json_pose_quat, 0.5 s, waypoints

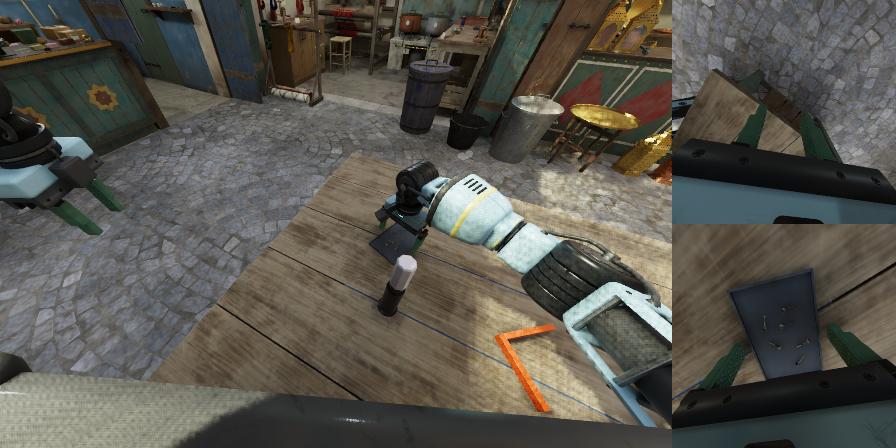R 614 -149 22, 0 0 -100, 71 71 0, 110. L 434 437 256, 0 0 -100, 100 6 0, 46. Base. Head 4 49. Camera 192 6 547, 66 5 -75, 7 -100 0
{"right": {"position": [0.614, -0.149, 0.022], "rotation": [0.001, -0.384, -0.923, 0.002], "gripper": 0.110}, "left": {"position": [0.434, 0.437, 0.256], "rotation": [0.001, 0.685, 0.728, 0.001], "gripper": 0.046}, "base": [0.000, 0.000, 0.000], "head": [0.071, 0.852]}

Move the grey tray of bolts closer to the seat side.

{"right": {"position": [0.614, -0.149, 0.012]}}
